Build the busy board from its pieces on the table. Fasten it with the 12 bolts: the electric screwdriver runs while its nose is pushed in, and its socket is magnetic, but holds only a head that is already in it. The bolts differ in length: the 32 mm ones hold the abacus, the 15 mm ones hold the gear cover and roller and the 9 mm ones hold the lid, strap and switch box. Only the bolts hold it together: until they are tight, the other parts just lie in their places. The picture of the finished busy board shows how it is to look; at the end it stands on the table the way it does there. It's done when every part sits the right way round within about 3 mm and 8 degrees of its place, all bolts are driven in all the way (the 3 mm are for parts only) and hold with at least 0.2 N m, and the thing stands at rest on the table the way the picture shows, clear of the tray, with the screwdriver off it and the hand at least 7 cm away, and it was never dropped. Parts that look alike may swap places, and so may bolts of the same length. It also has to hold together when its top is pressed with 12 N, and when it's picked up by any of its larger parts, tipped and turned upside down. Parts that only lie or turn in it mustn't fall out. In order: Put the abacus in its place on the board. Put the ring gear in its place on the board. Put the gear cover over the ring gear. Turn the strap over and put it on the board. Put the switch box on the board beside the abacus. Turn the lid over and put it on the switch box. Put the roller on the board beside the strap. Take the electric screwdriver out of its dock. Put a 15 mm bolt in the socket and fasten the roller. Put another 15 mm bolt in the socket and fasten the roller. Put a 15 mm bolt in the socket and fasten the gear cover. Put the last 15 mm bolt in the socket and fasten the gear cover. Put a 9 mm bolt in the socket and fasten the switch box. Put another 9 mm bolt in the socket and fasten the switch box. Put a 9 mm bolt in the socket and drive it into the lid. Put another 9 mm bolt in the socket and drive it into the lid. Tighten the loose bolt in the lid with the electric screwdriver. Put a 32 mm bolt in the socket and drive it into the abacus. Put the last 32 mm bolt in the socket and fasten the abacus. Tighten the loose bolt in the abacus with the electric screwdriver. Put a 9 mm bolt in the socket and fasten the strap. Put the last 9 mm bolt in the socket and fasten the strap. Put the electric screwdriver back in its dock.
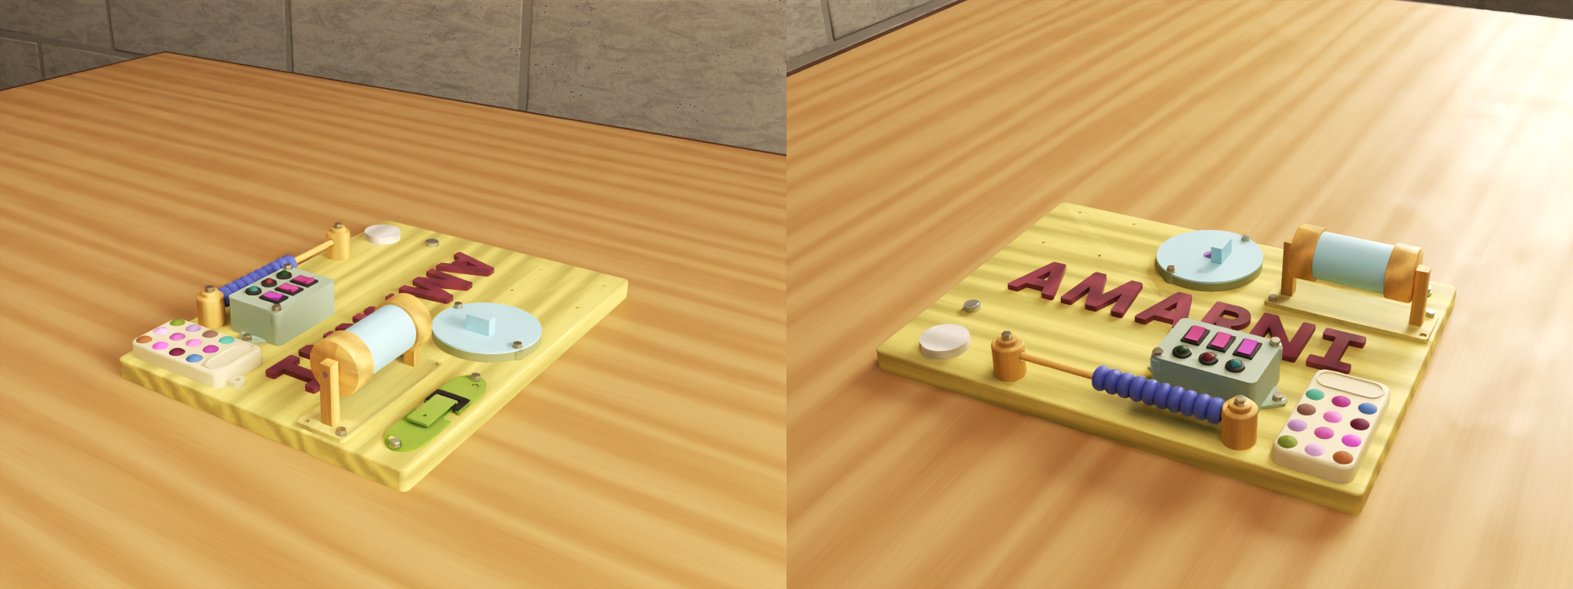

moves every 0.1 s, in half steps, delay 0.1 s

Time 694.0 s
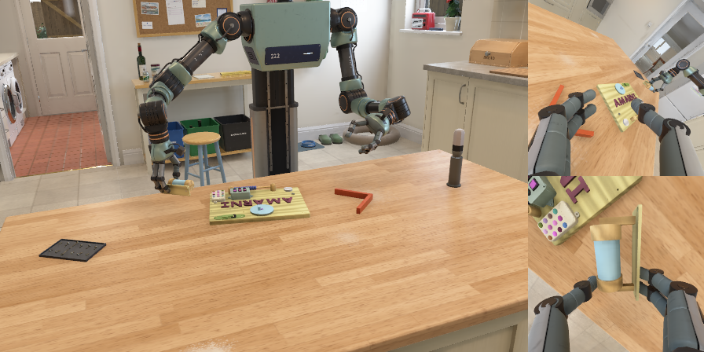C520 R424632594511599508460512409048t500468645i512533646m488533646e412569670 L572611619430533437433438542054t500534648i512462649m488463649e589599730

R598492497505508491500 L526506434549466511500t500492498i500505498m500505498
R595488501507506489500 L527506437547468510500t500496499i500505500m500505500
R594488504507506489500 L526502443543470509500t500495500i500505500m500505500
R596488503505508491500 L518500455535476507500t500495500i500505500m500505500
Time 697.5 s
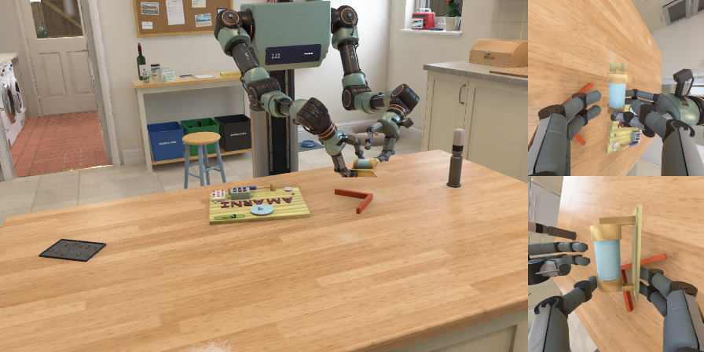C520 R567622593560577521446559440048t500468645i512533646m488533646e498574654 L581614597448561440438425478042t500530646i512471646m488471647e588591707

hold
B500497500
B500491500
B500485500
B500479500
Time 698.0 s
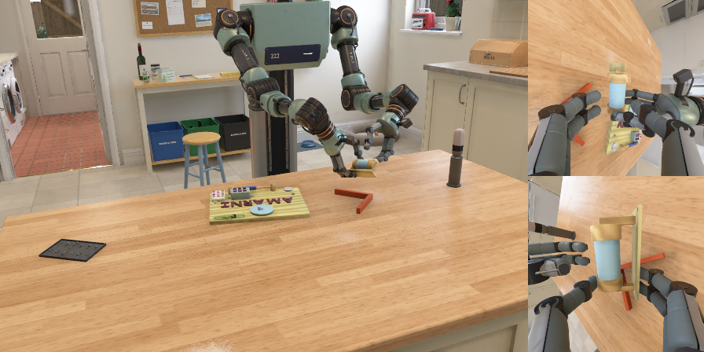C520 R565622593560577521446558439048t500468645i512533646m488533646e496574653 L580614597447560440438424478042t500530646i512471646m488471647e586591706

B500473500
B500468500
B500463500
B500458500
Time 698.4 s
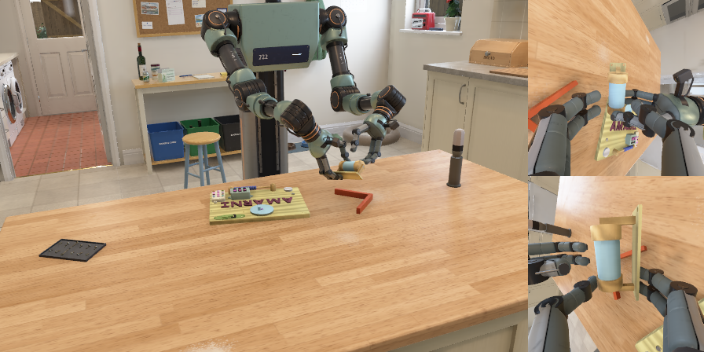C520 R553622588560577521446559440048t500468645i512533646m488533646e486574649 L567614592447561440438425478042t500530646i512471646m488471647e576591703

B500453500
B500448499
B500445499
B500441500
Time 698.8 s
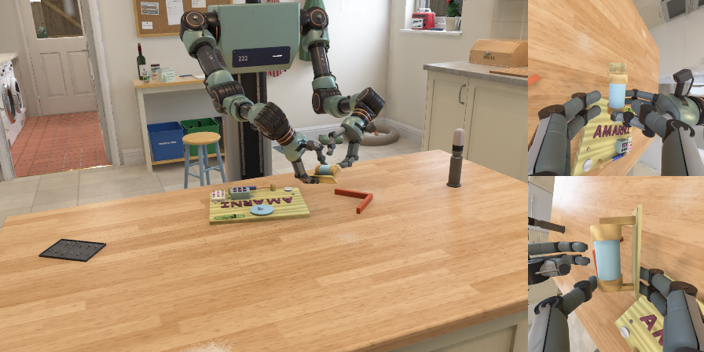C520 R533622581560577521446559440048t500468645i512533646m488533646e467574643 L547614585447561440438425478042t500530646i512471646m488471647e557591696

B500438500
B500436500
B500432500
B500431500
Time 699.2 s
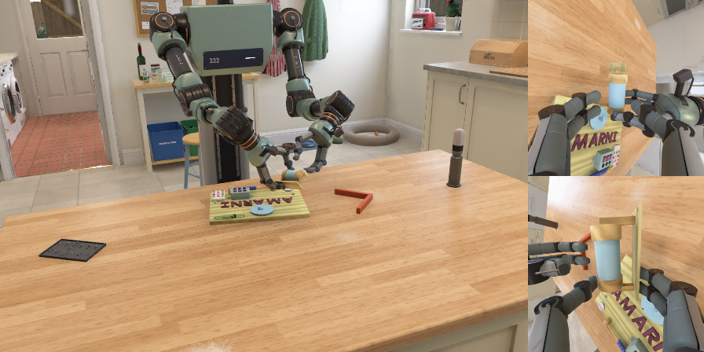C520 R507622572560577521446559440048t500468645i512533646m488533646e441574634 L521614576447561440438425478042t500530646i512471646m488471647e531591687

B500429500
B500427499
B500426499
B500426500
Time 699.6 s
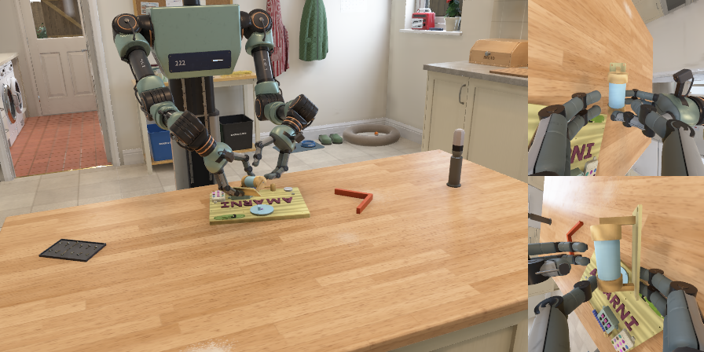C520 R477622561560577521446559440048t500468645i512533646m488533646e411574623 L491614565447561440438425478042t500530646i512471646m488471647e502591677

B501428500
B500429500
B500430500
B500430500
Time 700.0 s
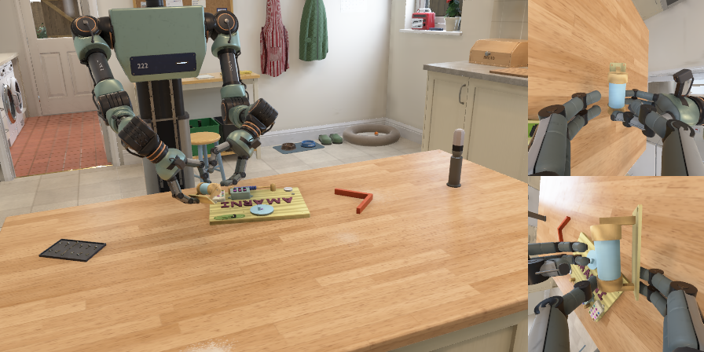C520 R447622551560577521446559440048t500468645i512533646m488533646e381574613 L461614555447561440438425478042t500530646i512471646m488471647e472591666

B500431499
B500434500
B500439500
B500442500
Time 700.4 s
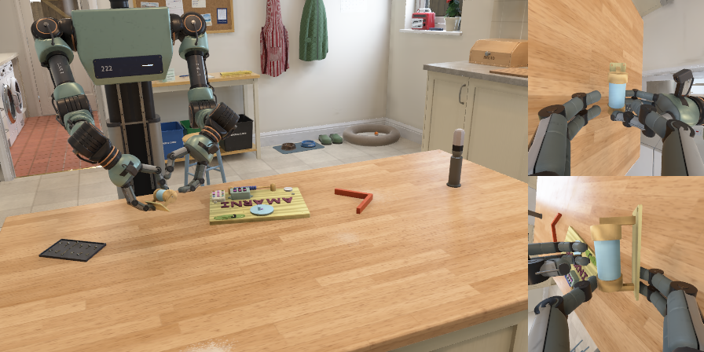C520 R418622541560577521446559440048t500468645i512533646m488533646e353574603 L433614545448561440438425478042t500530646i512471646m488471647e444591656

B500445500
B500450500
B500454499
B500458500
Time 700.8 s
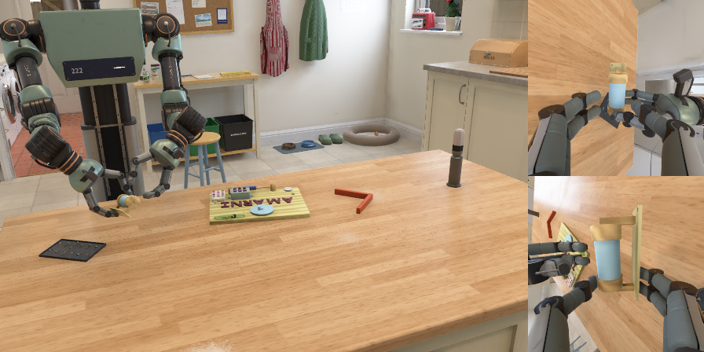C520 R397622533560577521446559440048t500468645i512533646m488533646e330574595 L411614537447561440438425478042t500530646i512471646m488471647e421591648

B500464500
B500470500
B500475500
B500481500
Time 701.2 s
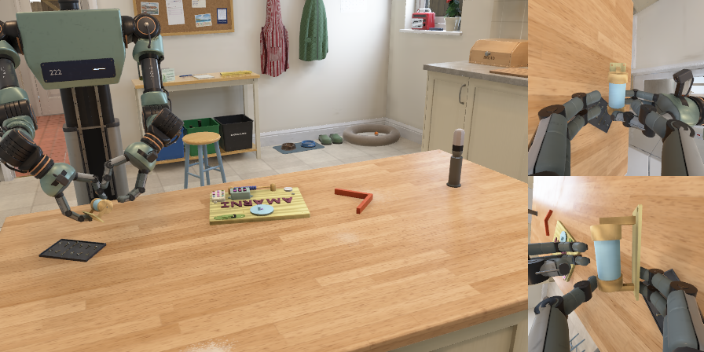C520 R382622528561577521446559440048t500468645i512533646m488533646e315574589 L397614532447561441438425478042t500530646i512471646m488471647e405591642

B500486500
B500493500
hold
hold
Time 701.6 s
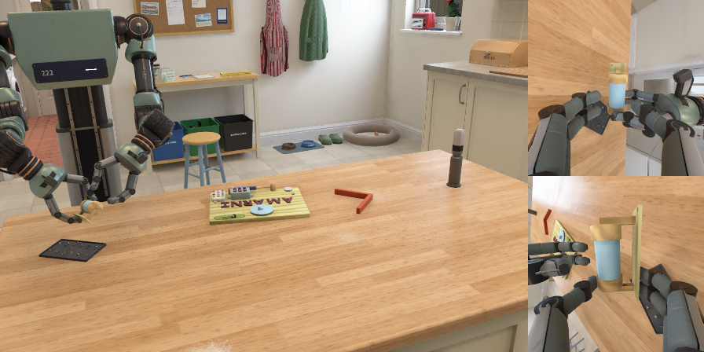C520 R377622526560577521446559440048t500468645i512533646m488533646e309574587 L392614530447561441438425478042t500530646i512471646m488471647e399591640

hold
hold
hold
hold
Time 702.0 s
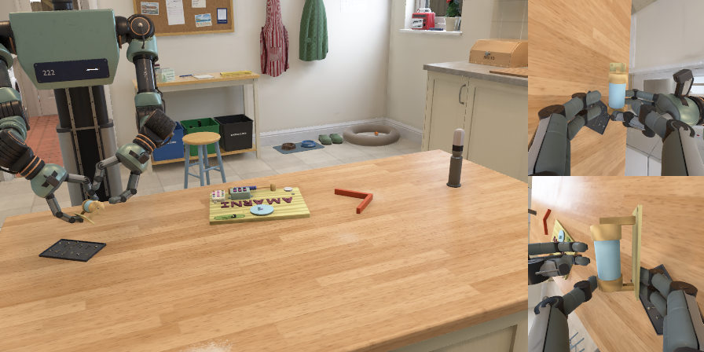C520 R378622527560577521446559440048t500468645i512533646m488533646e309574587 L393614531447561440438425478042t500530646i512471646m488471647e399591640

hold
hold
hold
hold
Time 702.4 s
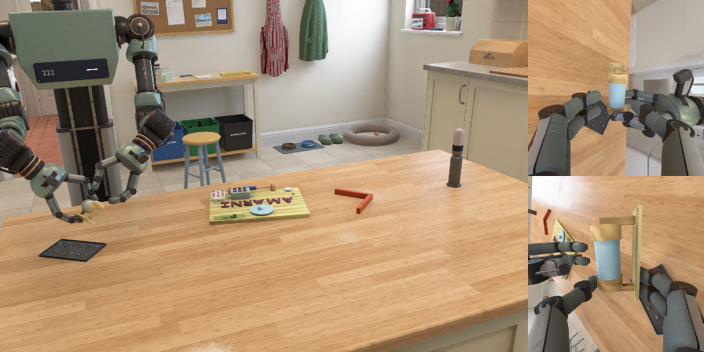C520 R378622527560577521446559440048t500468645i512533646m488533646e309574587 L392614531447561440438425478042t500530646i512471646m488471647e399591640

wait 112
L496502499
L486510490
L478516482
L475518479
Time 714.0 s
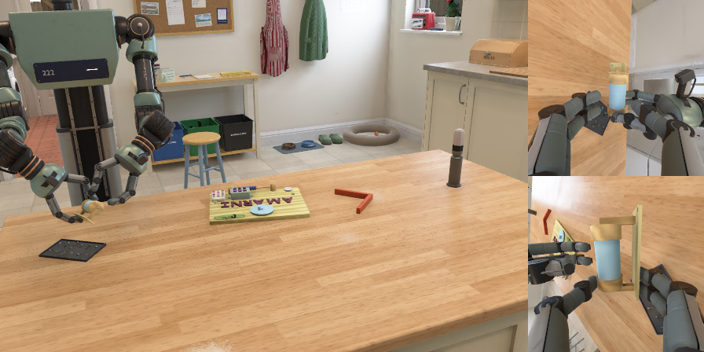C520 R378622527560577521446559440048t500468645i512533646m488533646e309574587 L391615530447561441438425478042t500530646i512471646m488471647e399591640

L476518481502498501500
L481516485
L489508489
L495504497
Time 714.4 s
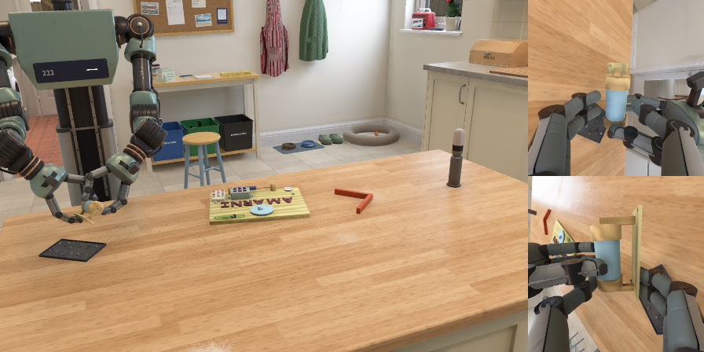C520 R378622526560577521446559440048t500468645i512533646m488533646e309574587 L386619525447561441439425477042t500530646i512471646m488471647e395589636

hold
hold
L499496502
hold
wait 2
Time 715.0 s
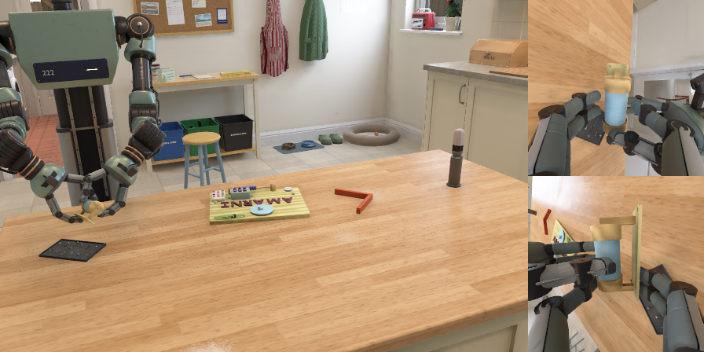C520 R378622527560577521446559440048t500468645i512533646m488533646e309574587 L386620524448561441439425477042t500530646i512471646m488471647e395589635

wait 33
Lt500497500i500502500m500503500
Lt500489500i500510500m500511500
Lt500488500i500512500m500512500
Lt500497499i500502499m500502499
Lt500487495i500508497m500509497
Lt500475488i500517493m500518492
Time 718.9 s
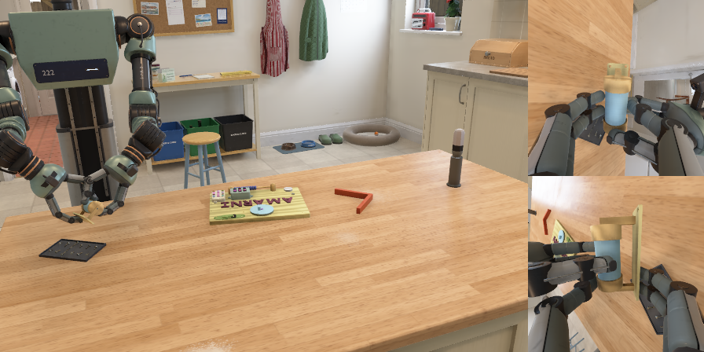C520 R378622527560577521446559440048t500468645i512533646m488533646e309574587 L386620524448561441439425477031t500524647i512476647m488477647e395589635

Lt500468484i500524491m500525490
hold
Lt500469484i500526490m500525490
hold
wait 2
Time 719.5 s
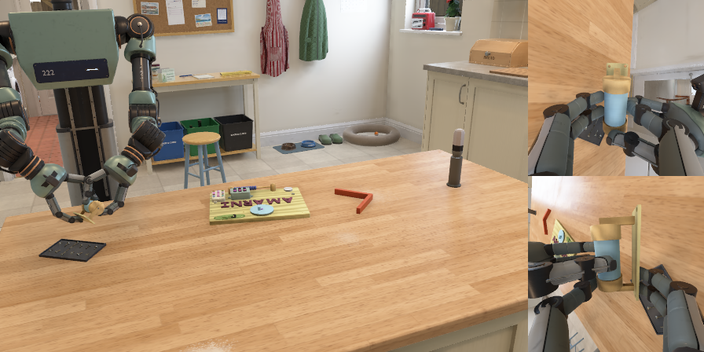C520 R378622527560577521446559439048t500468645i512533646m488533646e309574587 L386620524448561441438425477027t500522645i512477646m488478646e395589635

Ri500476494
hold
hold
hold
hold
hold
hold
hold
Rm500476494
hold
hold
hold
hold
hold
hold
hold
Lt500469485
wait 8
Rt500526492i500479495m500479495
Rt500511498i500491499m500491499
Rt500499500i500501500m500501500
Rt500498500i500502500m500502500
Rt500498500i500503500m500503500
Rt500498500i500504500m500504500 Lt500470485
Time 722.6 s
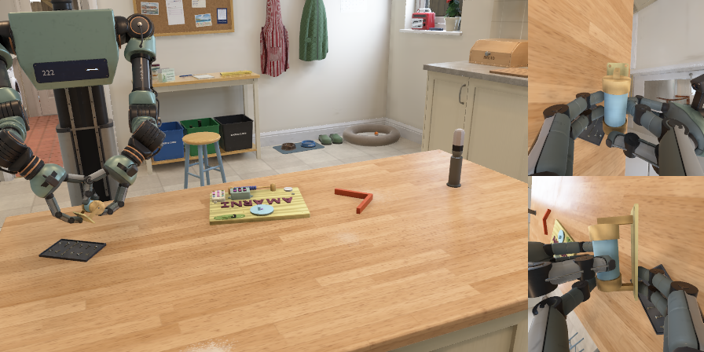C520 R378622527560577521446559440053t500465645i512534647m488534647e309574587 L386620524448561441438425477027t500521645i512477646m488478646e395589635

Rt500494500i500506500m500506500 Lm500526490
Rt500493500m500505500
Rt500495500
Rt500498500
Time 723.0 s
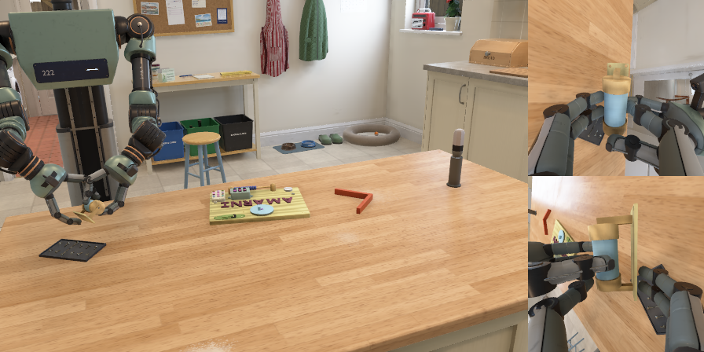C520 R378622527560577521446559440064t500459645i512540647m488540647e309574587 L386620524448561441439425477027t500521644i512477646m488478646e395589635

hold
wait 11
R494490500
R486480498
R476472496
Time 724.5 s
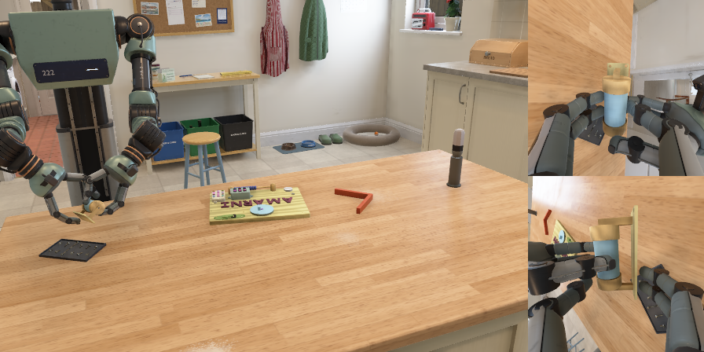C520 R377621526560577521446559440065t500458645i512540646m488540647e309574587 L386620524448561441439425477027t500521644i512477646m488478646e395589635

R470466494
R472468495 L511500511499508496500
R481474495 L529504522497518489500
R490484497 L550504536496532482500
